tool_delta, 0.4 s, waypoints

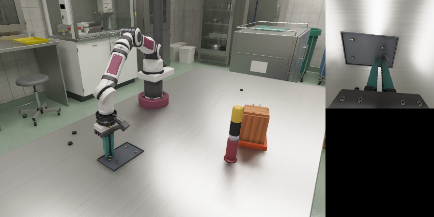R -198 513 698, -5 100 5, -64 0 -77, 8. Camera 530, 0 43 90, 100 0 0

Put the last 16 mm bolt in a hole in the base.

R500500500500500500492
